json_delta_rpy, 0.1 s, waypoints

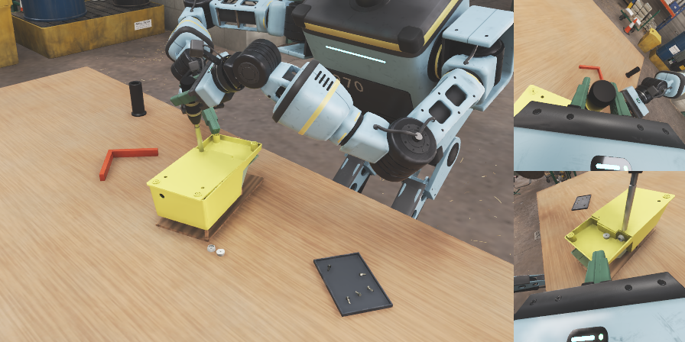R 454 -192 127, 30 83 -47, 94 -33 2, 0. L 581 -138 268, 20 -86 -46, -86 -39 34, 34. Base. Camera 1160 668 656, -61 -61 -51, -71 70 0

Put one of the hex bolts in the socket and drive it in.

{"right": {"position": {"x": -0.4, "y": -0.5, "z": -18.6}, "rotation": {"roll": -2.4, "pitch": 1.9, "yaw": 0.5}}, "left": {"position": {"x": 12.1, "y": 7.9, "z": -10.7}, "rotation": {"roll": 0.0, "pitch": 1.7, "yaw": 0.6}, "grip": 0.00}, "base": {"forward": 0.0, "left": -0.3, "turn_left": 0.0}}
